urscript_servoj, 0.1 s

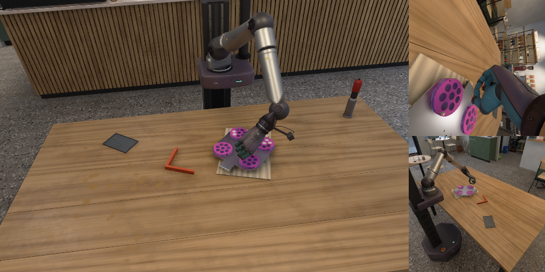R joints -27 58 -16 78 -43 54 71, 613 14 83, -32 -42 -85, 81 -58 -2, 0, tips 18 39 106, 19 52 108, 6 44 72, -10 41 64, -21 39 58. Torso joints 667. Base. Camera 1455 -187 877, -78 5 -62, 10 99 -4
servoj([-0.4627, 1.0065, -0.2718, 1.3607, -0.7504, 0.9426, 1.2417])
rq_move(255)
set_thumb([0.018, 0.039, 0.106])
set_index([0.019, 0.052, 0.108])
set_middle([0.006, 0.044, 0.072])
set_ring([-0.010, 0.041, 0.064])
set_little([-0.021, 0.039, 0.058])
set_torso([0.667])
set_base([0.000, 0.000, 0.0000])

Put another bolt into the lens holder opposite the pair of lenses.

servoj([-0.5106, 1.0524, -0.2642, 1.2723, -0.7587, 1.0154, 1.2217])
set_thumb([0.018, 0.040, 0.106])
set_index([0.019, 0.051, 0.108])
set_ring([-0.010, 0.041, 0.063])
